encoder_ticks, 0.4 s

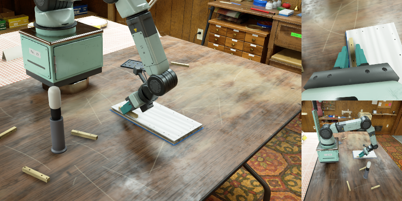R joints 4 70 8 85 -4 70 7, 370 -6 34, -70 3 -71, 3 100 2, 24. Camera 1155 -823 655, -57 68 -46, 75 66 5
2089,2846,2140,3017,1997,2842,2123,24

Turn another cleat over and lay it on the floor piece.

2064,2736,2148,3116,2002,2808,2149,24
